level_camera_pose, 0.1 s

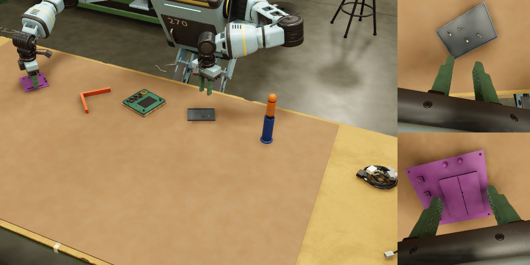R -711 1132 1714, -6 99 10, 48 12 -87, 66. L 43 1046 1528, 0 100 0, -76 0 65, 29. Base. Camera 1161, 1 64 77, 100 -2 0
R322783678494599510548512413066 L511761632500600500424500565029 B500500500

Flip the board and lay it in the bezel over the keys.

R322785679494599510548512413066 L511762632500600500424500565029
